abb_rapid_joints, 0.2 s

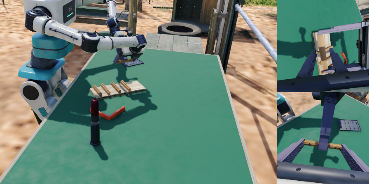R joints 77 15 -87 61 -55 78 -87, 465 47 895, -40 58 -71, 82 57 0, 119. L joints 96 50 -118 124 49 -29 -47, 458 56 895, 41 -58 -71, 41 -58 71, 44. Torso joints 355. Base. Camera 729 -1654 1598, -9 88 -47, 99 13 6
T_ROB_R: MoveAbsJ [77.5,15.0,-86.9,60.5,-55.4,78.3,-86.6], vmax, fine, tool0;
T_ROB_R: g_MoveTo 119.0;
T_ROB_L: MoveAbsJ [96.1,50.0,-118.2,124.3,48.5,-28.9,-47.5], vmax, fine, tool0;
T_ROB_L: g_MoveTo 44.4;
Set_torso [354.5];
Set_base [0.0,0.0,0.0];

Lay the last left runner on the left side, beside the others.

T_ROB_R: g_MoveTo 109.1;
T_ROB_L: MoveAbsJ [96.6,50.4,-118.4,124.6,48.9,-29.0,-47.7], vmax, fine, tool0;
